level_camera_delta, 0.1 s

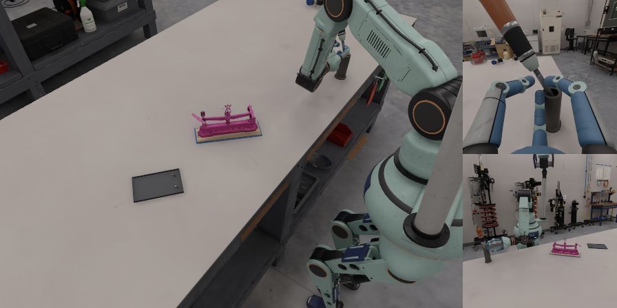R 423 708 1236, 60 -1 80, 66 56 -50, 20, tips 0 -18 147, 15 9 147, -16 9 146. Base. Camera 836, 0 73 69, 100 1 0

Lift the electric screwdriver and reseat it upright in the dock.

R500498501500500500503t500499500i502501500m498501500 B500500500
